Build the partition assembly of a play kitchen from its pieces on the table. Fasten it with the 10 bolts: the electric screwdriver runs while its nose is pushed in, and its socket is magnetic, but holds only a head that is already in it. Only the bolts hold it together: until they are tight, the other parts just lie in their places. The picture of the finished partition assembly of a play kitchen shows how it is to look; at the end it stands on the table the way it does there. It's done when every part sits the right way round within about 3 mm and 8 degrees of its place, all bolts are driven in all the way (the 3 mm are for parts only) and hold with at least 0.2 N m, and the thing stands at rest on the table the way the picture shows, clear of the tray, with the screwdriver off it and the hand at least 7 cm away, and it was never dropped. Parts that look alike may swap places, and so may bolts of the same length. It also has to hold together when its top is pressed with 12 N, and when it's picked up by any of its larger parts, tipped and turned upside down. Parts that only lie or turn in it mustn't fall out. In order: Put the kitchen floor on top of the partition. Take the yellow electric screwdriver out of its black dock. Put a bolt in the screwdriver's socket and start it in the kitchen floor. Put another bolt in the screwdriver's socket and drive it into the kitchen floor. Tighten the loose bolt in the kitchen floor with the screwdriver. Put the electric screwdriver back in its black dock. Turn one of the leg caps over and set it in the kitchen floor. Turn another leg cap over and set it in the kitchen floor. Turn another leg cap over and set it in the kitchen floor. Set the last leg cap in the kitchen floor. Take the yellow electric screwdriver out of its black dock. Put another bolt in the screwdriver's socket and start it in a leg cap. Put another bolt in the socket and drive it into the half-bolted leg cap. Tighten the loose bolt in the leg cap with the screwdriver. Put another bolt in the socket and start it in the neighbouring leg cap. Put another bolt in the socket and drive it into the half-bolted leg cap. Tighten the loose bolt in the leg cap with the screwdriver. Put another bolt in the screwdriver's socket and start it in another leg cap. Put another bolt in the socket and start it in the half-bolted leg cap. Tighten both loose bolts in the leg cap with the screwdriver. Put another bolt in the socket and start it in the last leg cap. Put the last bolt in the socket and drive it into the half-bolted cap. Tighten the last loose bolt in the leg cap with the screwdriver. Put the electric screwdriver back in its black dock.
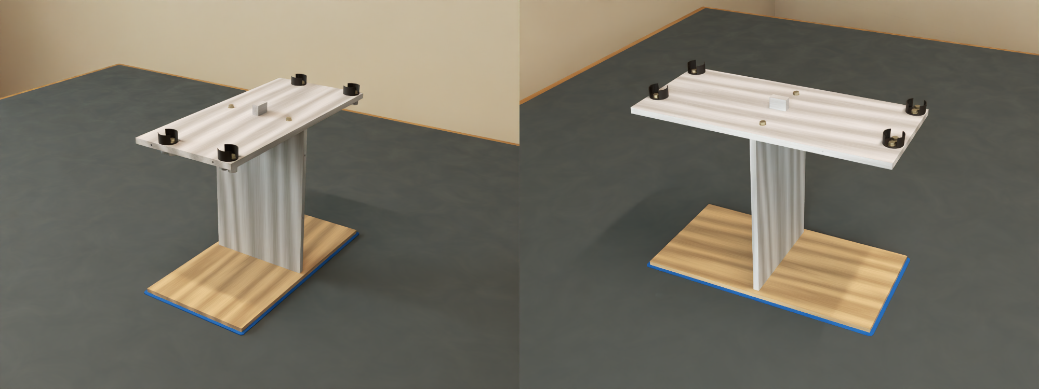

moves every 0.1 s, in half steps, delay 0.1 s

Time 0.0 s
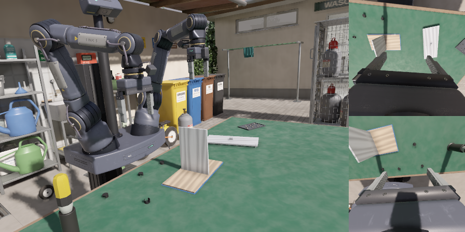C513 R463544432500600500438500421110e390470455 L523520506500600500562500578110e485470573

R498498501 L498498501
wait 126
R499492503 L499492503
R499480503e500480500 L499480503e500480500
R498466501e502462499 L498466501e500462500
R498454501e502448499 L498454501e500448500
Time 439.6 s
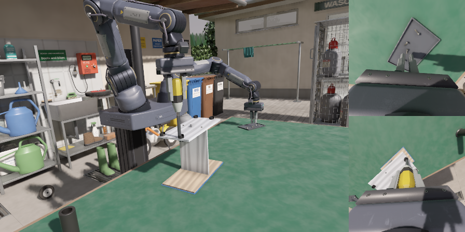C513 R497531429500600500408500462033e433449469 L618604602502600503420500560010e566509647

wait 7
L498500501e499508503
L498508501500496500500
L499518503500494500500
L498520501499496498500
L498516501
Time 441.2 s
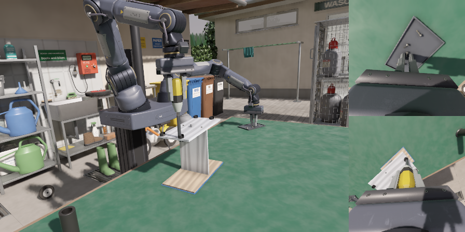C513 R497531429500600500408500462033e434448469 L618610602502600503418500557010e566513646

hold
L498502501500498500490
hold
hold
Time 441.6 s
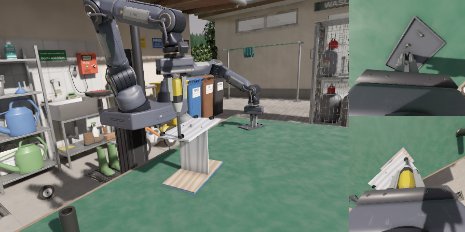C513 R497531429500600500408500462033e434448469 L618610602502600503418500557010e566513646

hold
hold
hold
hold
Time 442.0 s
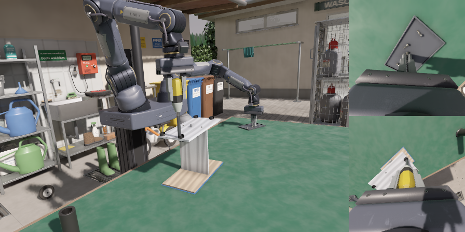C513 R497531429500600500408500462033e434448468 L618610602502600503417500556002e566513646

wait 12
R498494501 L498494501
R496482502 L498482501
R501466508500498500500 L493466494
R508452519499496498500 L482454483496500502500
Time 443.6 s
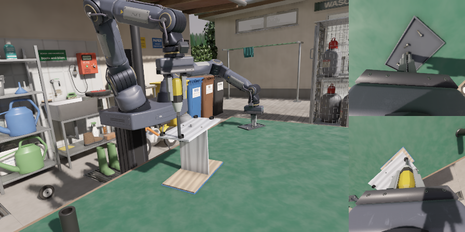C513 R497529429500600500408500462033e433447470 L618608602502600503417500556002e566511647

R522454532499492498500 L466450464487498505500
R536458550500484500500 L448448441478496509500
R547464567500474500500 L435450425468494511500e479494528
R552468576500466500500 L430452414460492514500
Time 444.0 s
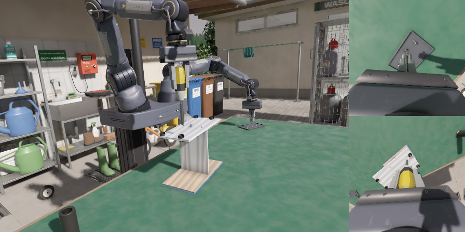C513 R503520437500600500411500454033e435445473 L610597592498600492416503555002e562506651

R553474578500462500500 L433456415457490517500
R558478578500460500500 L435458414457490517500
R559482582500460500500 L434460412457492517500
R558480584500460500500e539506495 L433460410457492517500
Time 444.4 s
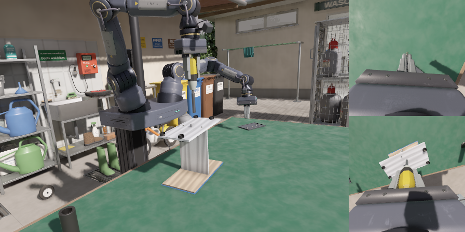C513 R515515454500600500428499431033e441446474 L597588574489592462412509547002e558510657

R556480585502462499500 L434460412458492519500
R554484584502462499500 L432462411458492519500
R554486586502460499500 L431460409458494519500e488570507
R555488583499460498500 L432458413458494519500
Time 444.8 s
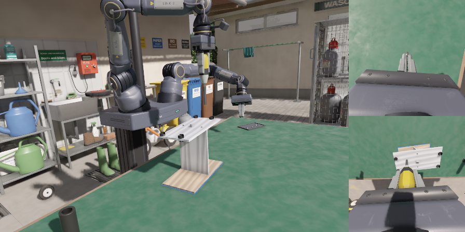C513 R527512471499600500450500413033e451447474 L583580556481575436409510539002e556521659

R555490583499462498500e561518506 L436456416459494521500
R556492585500460500500 L436456416459496521500
R558494584502460499500 L438454415459496521500
R557494583502460499500 L439454419459496521500
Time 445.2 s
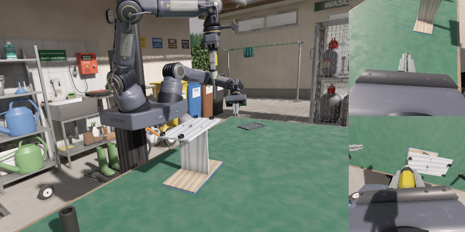C513 R540511489499600500477500403033e464451476 L570572538474550417406507534002e554537657

R552500580499464498500 L439452419463496520500
R545506574499472498500 L442452422470498516500
R537516560499480498500 L450452430479500513500
R525524540500490500500 L464456443488500507500
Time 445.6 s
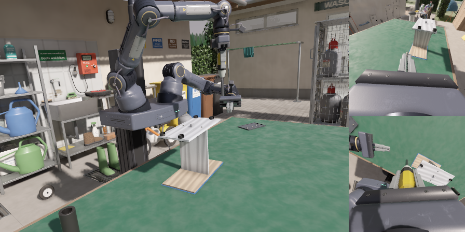C513 R551512506500600500501500400033e477454482 L558562521471524407405501531002e554550649

R512528523502496499500 L476462458
R502526510 L486472471
R497516503 L491482482
R496506500 L495492493498500501500
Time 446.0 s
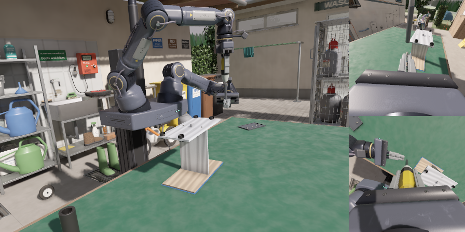C513 R554518510500600500504500400033e480456483 L554555513470520407405500530002e560547644

hold
hold
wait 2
R498496501
hold
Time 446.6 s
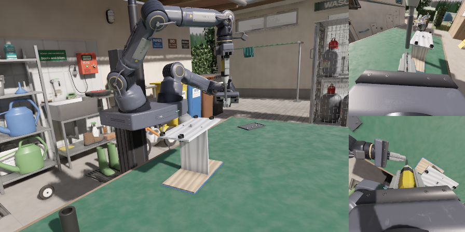C513 R554519510500600500504500400033e480456483 L554554513470519406405500530002e559548644

hold
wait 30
R497498503
R497500508
R496502510
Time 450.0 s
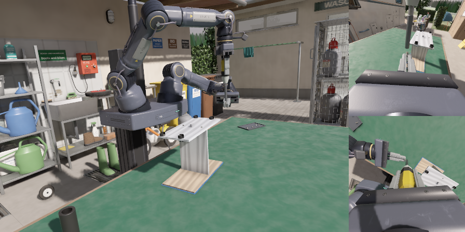C513 R554519511500600500504500400033e480456483 L554555513470519407405500530002e559548644

R497502510e507506497
R497502508
R497504503
hold
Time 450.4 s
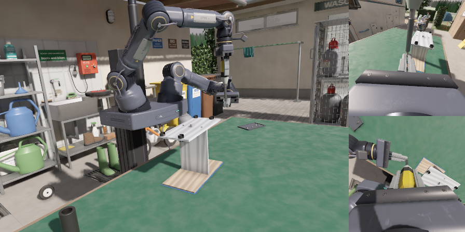C513 R554520513500600500504500400033e481457483 L554555513470519407405500530002e559548644

R496502500
hold
hold
L497496499
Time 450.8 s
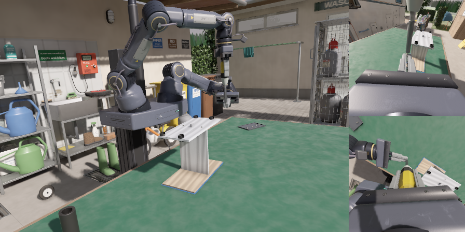C513 R554520513500600500504500400033e481457482 L554555513470520407405500531002e559547644

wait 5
R497498499500504500500
R498498501500520500500
R498498501500540500500
R500500500500556500500
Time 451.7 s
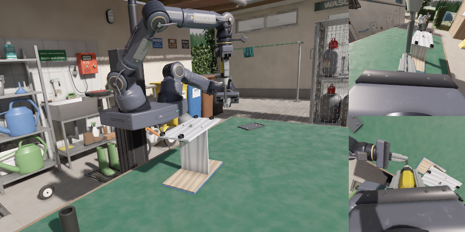C513 R554520513500600500494500400033e481456484 L554555513470520407405500530002e559547644

R499500498500564500500
R497500497500568500500
R494498496500564500500
R493496499500562500500e497494508
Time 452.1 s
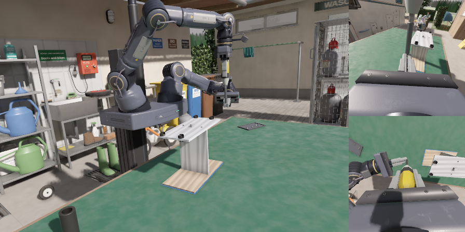C513 R554521512500600500451500413033e480454486 L554554513470519407405500530001e559547644

R494496502498558501500
R497496503498546501500
R499496503500528500500
R497498499500504500500
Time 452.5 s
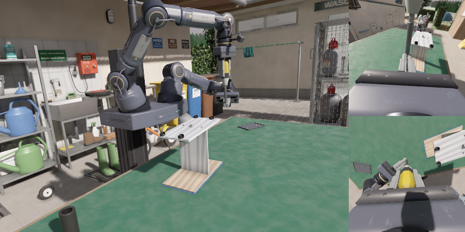C513 R554521513500600499422500437033e480453488 L554554513470519407405500531001e559548644

R497498497500476500500
R497498497500446500500
R495498498500426500500
R496498500500420500500e507518480
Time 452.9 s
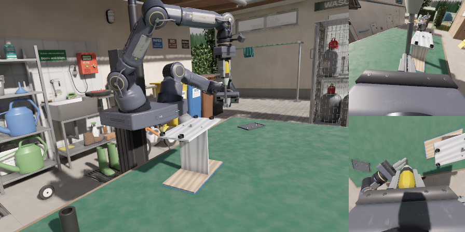C513 R554521512500600500440500420033e480454486 L554554513470519406405500530002e559548644

R496498500500434500500
R497498499500480500500
R498496501500512500500
R498496501500488500500
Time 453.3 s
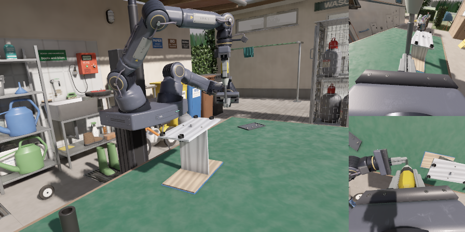C513 R554521512500600500467500406033e481456485 L554555513470519407405500530001e559548644

R496496500500450500500
R496498500500430500500
R496498500500426500500
R496498502500430500500
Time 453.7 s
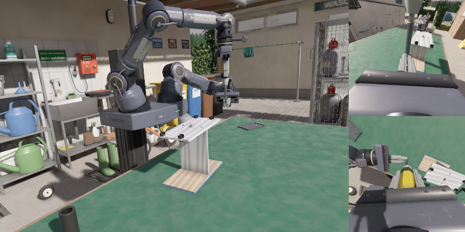C513 R554521512500600500502500400033e481457483 L554554513470519407405500530001e559548644

R498496501500448500500e507516486
R497498499500490500500
R497498499502526499500
R497498499500538500500
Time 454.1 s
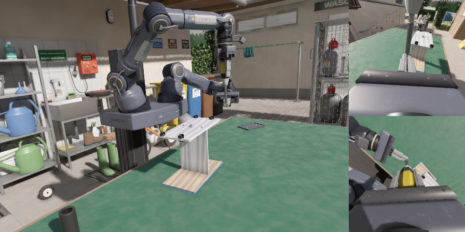C513 R554521512500600500525500403033e482459481 L555555513470519407405500530002e559548644

R496498502500530500500
R498498501500516500500
hold
hold
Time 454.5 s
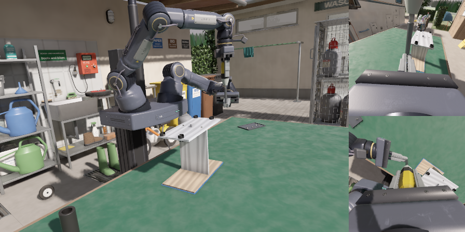C513 R554521513500600500508500400033e482458483 L554555513470519407405500530001e559548644

hold
hold
hold
hold
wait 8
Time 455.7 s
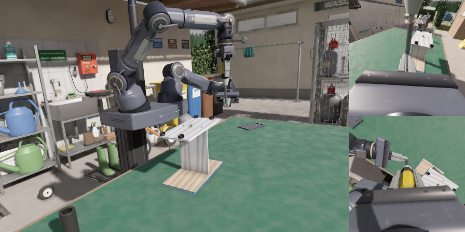C513 R554521512499600500508500400033e482458483 L554554513470519407405500530001e559548644

L497500499499500498514
L497500499499500498509
hold
R496496500
R496488500 L500500506
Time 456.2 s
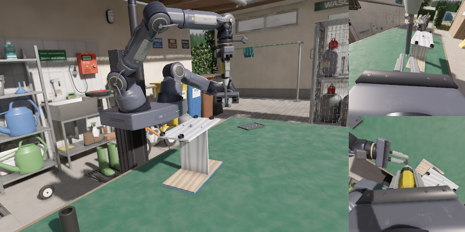C513 R554521513500600500508500400033e482458483 L555555513470519406405501530015e559548644

R496478500 L504504520
R493468492499502498500 L513510538504500498500e480498530
R484464481499504498500 L525516557506500493500
R471466460500510500500 L539524570514502486500
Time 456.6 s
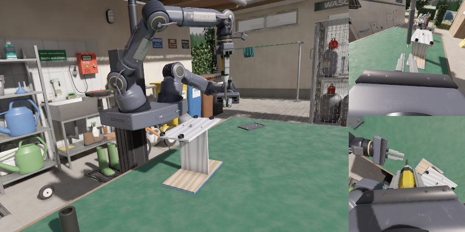C513 R553516511500600500507500400033e480456482 L558557520471522407405502530010e555548650

R456472440500520500500 L551534578523504476500
R447478422500530500500 L560538584532508468500
R440482410500536500500 L564540588537510463500
R439486408500540500500e433486473 L562540585539512463500
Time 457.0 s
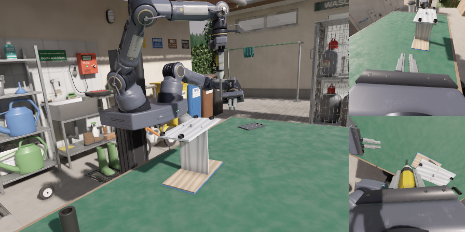C513 R543512496500600500487500401033e466451477 L570565538474546415408515537010e553536659

R440490410500542500500 L562540585540514465500
R441492412501542502500 L564540584540516466500
R441492412501540502500 L564540584540518466500
R442496411500540500500 L566542583543518467500
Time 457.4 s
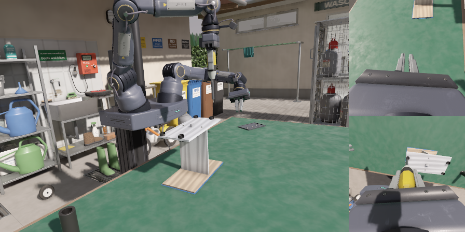C513 R531510477500600500458500409033e453448474 L584574556480573435418524552010e555522660

R441498412498542501500 L567542585543520467500
R439500415498540501500 L564540584543522472500
R440502416500540500500 L564542584543524474500
R440506416500540500500 L567544581544524476500
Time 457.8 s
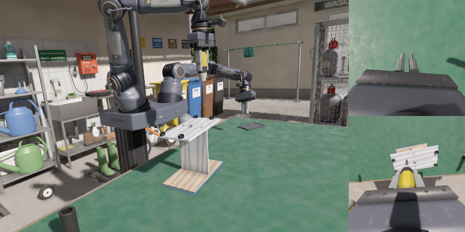C513 R519511458500600500433500426033e442446474 L598583574490593464433521572010e559512656

R438508415500542500500e467500492 L568546582546524475500
R439510415498542501500 L565548580543524478500
R441514412498540501500 L560552573539520484500
R446518414500534500500 L549556558528516489500
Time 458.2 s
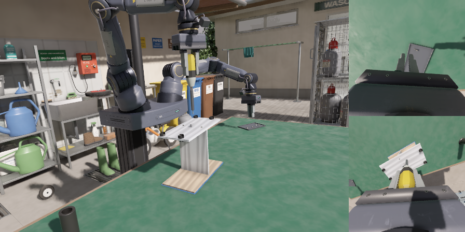C513 R507514440500600500414500450033e436446473 L612594590500600495449505586010e564508649

R453522426500526500500 L530552537517508493500
R461528447500516500500 L515546520507504497500
R475536469498508501500 L505534507
R487534488 L498520501
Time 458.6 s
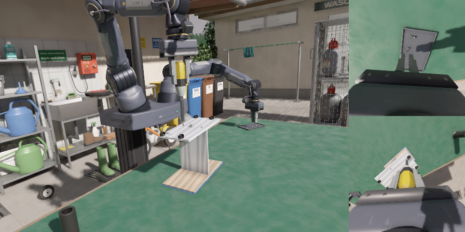C513 R499520428500600500408500462033e435448470 L617603596503600502453500588010e566513647

R494528496 L498506501
R496516500
R496508502
hold
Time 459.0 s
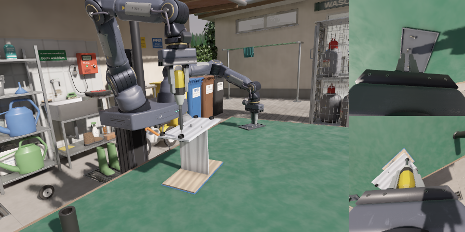C513 R499525427499600499408499462033e435448469 L617604596503600502453500588010e566514647

R498496501
hold
hold
hold
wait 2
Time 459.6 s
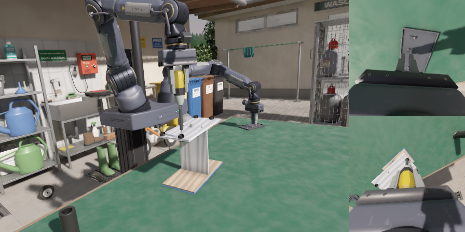C513 R499525427499600499408499462033e435448469 L617604596503600502452500588010e566514647

hold
hold
hold
hold
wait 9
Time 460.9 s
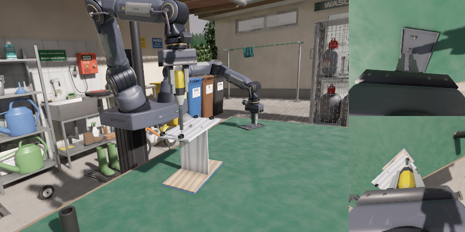C513 R499525427499600499408499462033e435448469 L617604596503600502452500588010e566514647

hold
hold
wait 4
R498500501
R498506501
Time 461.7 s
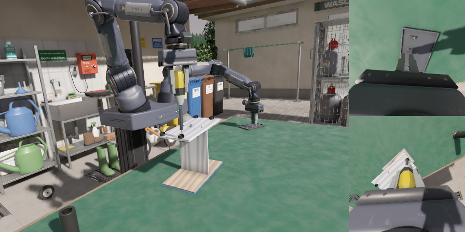C513 R499525427499600499408499462033e435448469 L617604596503600502452500588010e566514647

R498510501
R498510501
R498510501
R498508501
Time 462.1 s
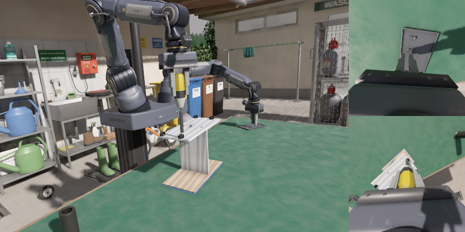C513 R499528427499600499408499462033e435449468 L617604596503600502452500588010e566514647

R496504502
R496502502
hold
hold
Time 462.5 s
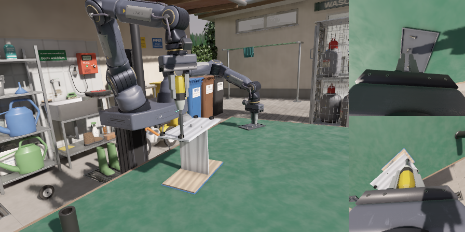C513 R499529428499600499408499462033e435449468 L617604596503600502452500588010e566514647

hold
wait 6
R498500501
R498502501
R496504502
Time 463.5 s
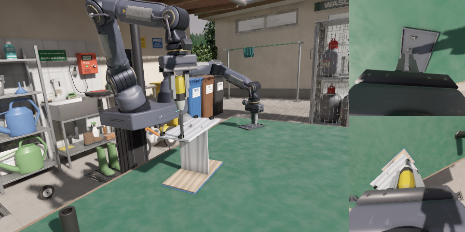C513 R499530428499600499408499462033e435449468 L617604596503600502452500588010e566514647

hold
R496500502
hold
R498500501
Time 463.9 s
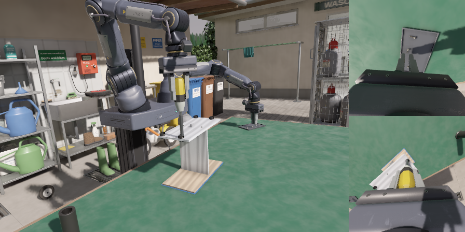C513 R499530428499600499408499462033e435449468 L617604596503600502452500588010e566514647

hold
hold
hold
hold
hold
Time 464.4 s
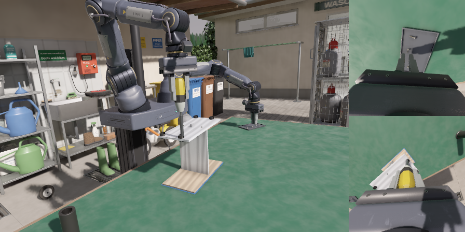C513 R499530428499600500408499462033e435449468 L617604596503600502452500588010e566514647

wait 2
R496498502
R496500502
R496502502
R497506499502500499500
R497508499
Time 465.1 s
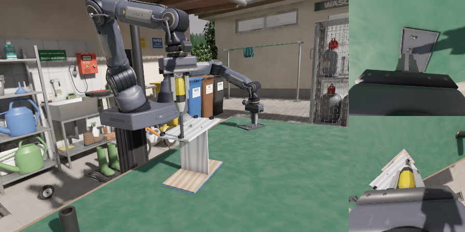C513 R499531428500600499408500462033e435449468 L617604596503600502452500588010e566514647

R498508501
hold
R498506501
R498506501
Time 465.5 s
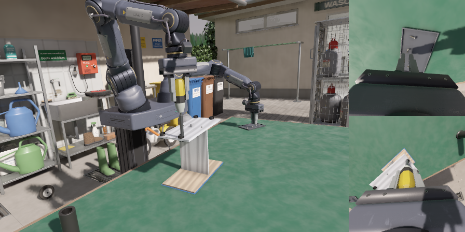C513 R499531428500600500408500462033e435449468 L617604596503600502452500588010e566514647

hold
hold
hold
hold
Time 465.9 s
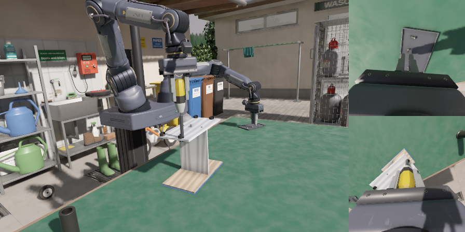C513 R499531428500600500408500462033e436450468 L617604596503600502452500588010e566514647

hold
hold
hold
hold
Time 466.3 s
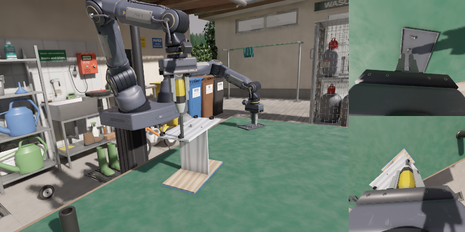C513 R499531428500600500408500462033e436450468 L617604596503600502452500588010e566514647

hold
R498506501
R498508501
R498510501
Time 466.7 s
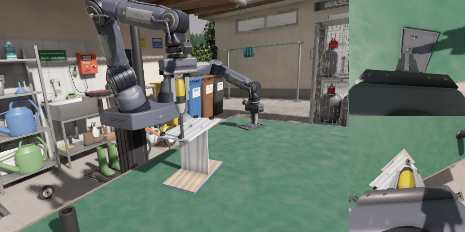C513 R499531427500600500408500462033e436450467 L617604596503600502452500588010e566514647

R498510501
hold
hold
R498508501
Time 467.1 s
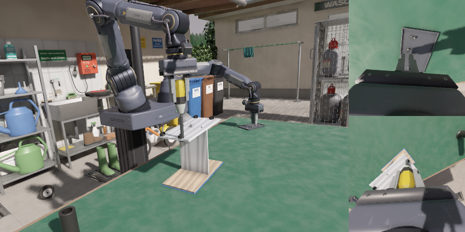C513 R499532427500600500408500462033e436450467 L617604596503600502452500588010e566514647

hold
hold
hold
hold
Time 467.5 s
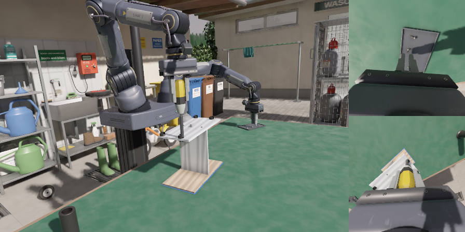C513 R499532427500600500408500462033e436450467 L617604596503600502452500588010e566514647

hold
hold
hold
hold
